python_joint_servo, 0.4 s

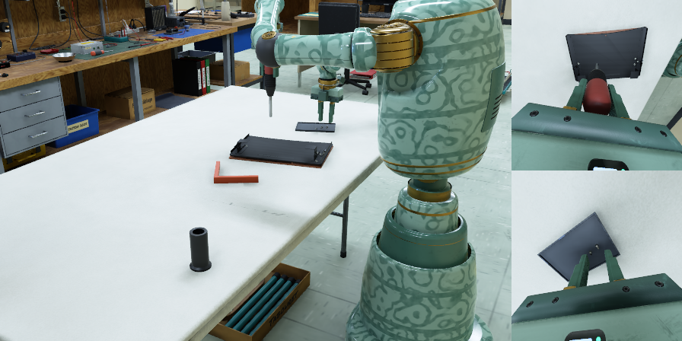R joints 78 54 -93 103 98 -87 -13, 464 -275 43, 1 1 -100, -100 -2 -1, 30. L joints 93 9 -68 77 133 -141 24, 531 28 270, 0 1 -100, -100 9 0, 36. Torso joints 296. Base. Camera -322 1530 648, 48 -79 -38, -86 -51 -2
right.servo_j([1.367, 0.940, -1.623, 1.804, 1.708, -1.518, -0.228])
right.gripper.move(0.030)
left.servo_j([1.617, 0.155, -1.184, 1.339, 2.324, -2.452, 0.413])
left.gripper.move(0.036)
torso.move(0.296)
base.move(0.000, 0.000, 0.000)

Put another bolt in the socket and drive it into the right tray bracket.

right.servo_j([1.369, 0.949, -1.623, 1.786, 1.732, -1.529, -0.233])
left.servo_j([1.622, 0.153, -1.186, 1.336, 2.329, -2.454, 0.415])
left.gripper.move(0.026)
